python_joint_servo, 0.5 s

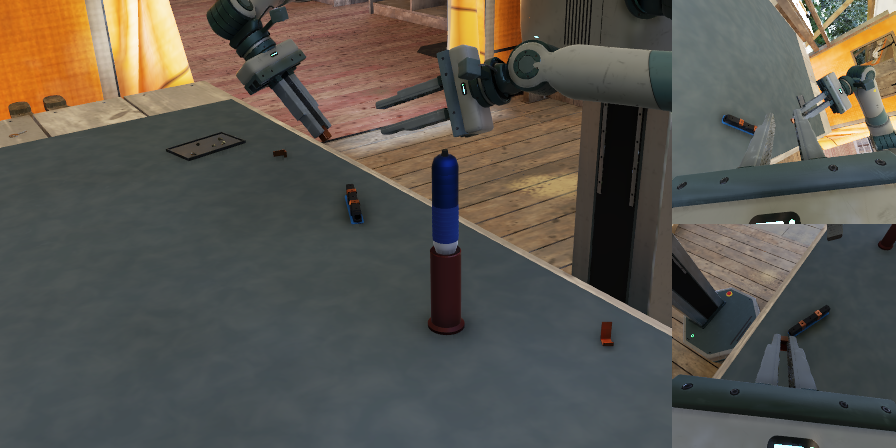R joints 90 38 -93 83 -50 78 -71, 605 -116 120, -34 56 -76, 91 39 -12, 12. L joints 77 60 -85 129 -120 23 93, 585 84 184, 46 -81 -37, -11 -47 88, 30. Torso joints 586. Base. Camera 1254 1118 573, -43 -80 -42, -86 50 -6
right.servo_j([1.565, 0.659, -1.621, 1.451, -0.872, 1.366, -1.236])
right.gripper.move(0.012)
left.servo_j([1.345, 1.042, -1.479, 2.245, -2.097, 0.395, 1.631])
left.gripper.move(0.030)
torso.move(0.586)
base.move(0.000, 0.000, 0.000)

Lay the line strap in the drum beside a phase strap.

right.servo_j([1.389, 0.519, -1.534, 1.108, -0.406, 1.469, -1.101])
right.gripper.move(0.009)
left.servo_j([0.810, 0.950, -1.065, 2.209, -2.276, 0.259, 2.284])
torso.move(0.582)
